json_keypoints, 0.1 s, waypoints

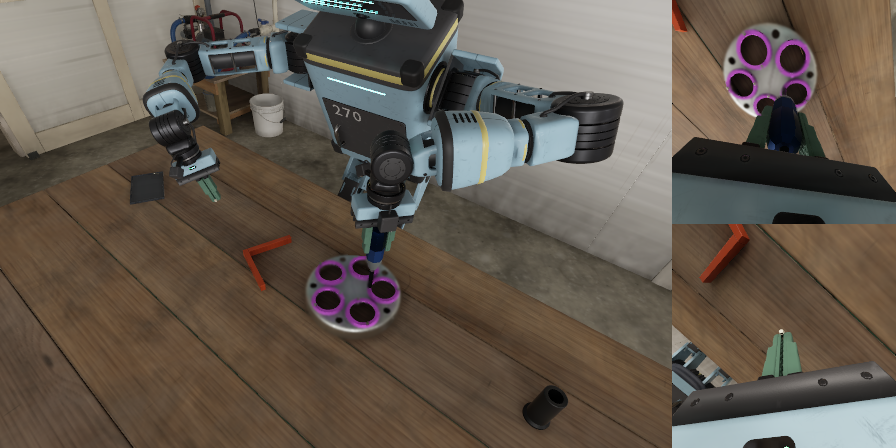R 470 -241 90, -17 30 -94, 69 -64 -33, 2. L 461 248 183, 0 0 -100, -71 71 0, 33. Base. Camera 962 459 713, -63 -39 -67, -56 83 4
{"right": {"points": [490.0, -277.1, 202.3, 462.4, -233.7, 93.3, 477.5, -247.7, 86.1]}, "left": {"points": [461.2, 248.6, 302.5, 442.0, 266.8, 182.5, 479.7, 229.2, 182.6]}, "base": [0.0, 0.0, 0.000]}

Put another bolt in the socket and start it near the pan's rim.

{"right": {"points": [487.4, -183.8, 210.2, 468.1, -137.1, 100.9, 486.4, -144.2, 96.5]}, "left": {"points": [460.9, 248.5, 299.7, 454.1, 255.5, 179.7, 468.2, 241.3, 179.7]}, "base": [0.1, -0.5, 0.000]}
